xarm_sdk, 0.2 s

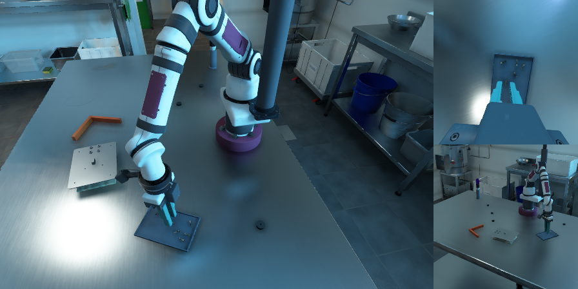R 270 308 31, -6 3 -100, 47 88 0, 16. Camera 218 646 588, -15 -72 -68, -98 20 0
arm.set_servo_cartesian([270.3, 308.1, 30.8, -180.0, -4.0, 151.8])
arm.set_gripper_position(168)

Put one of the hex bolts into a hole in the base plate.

arm.set_servo_cartesian([272.1, 306.7, 27.8, -180.0, -4.0, 151.8])
